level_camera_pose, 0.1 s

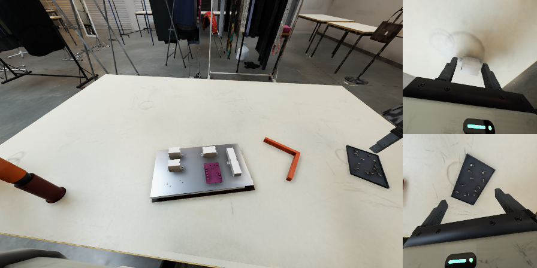R 590 323 257, 0 100 0, 99 0 12, 110. L -722 404 220, -1 100 0, 20 0 -98, 56. Base. Head 6 46. Camera 430, 0 72 69, 100 0 0
R647581314500600500599500512110 L320601305499600500520500402056 B500500500 E500500

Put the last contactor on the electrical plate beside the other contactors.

L320601305499600500520500402016
